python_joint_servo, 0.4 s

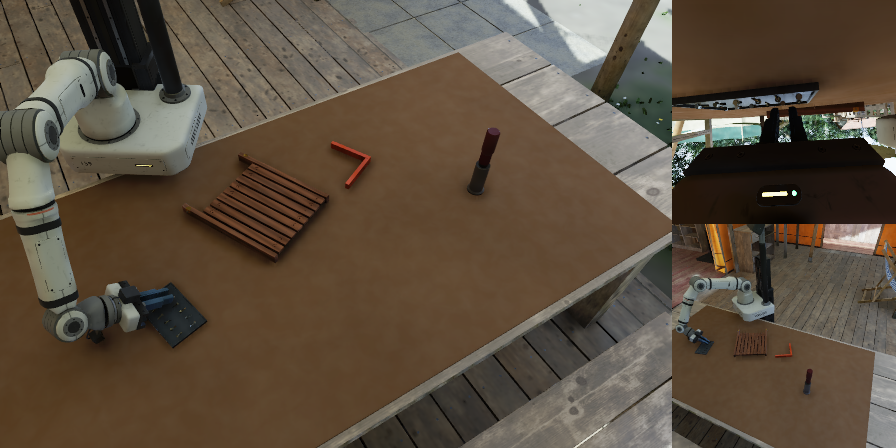R joints -9 66 83 48 79 26, 525 240 787, -59 64 -50, -74 -68 0, 13. Torso joints 495. Base. Camera 1133 662 1849, -62 -2 -78, -4 100 1
arm.servo_j([-0.162, 1.145, 1.456, 0.830, 1.385, 0.451])
arm.gripper.move(0.013)
torso.move(0.495)
base.move(0.000, 0.000, 0.000)

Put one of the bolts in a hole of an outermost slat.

arm.servo_j([-0.163, 1.166, 1.437, 0.824, 1.386, 0.447])
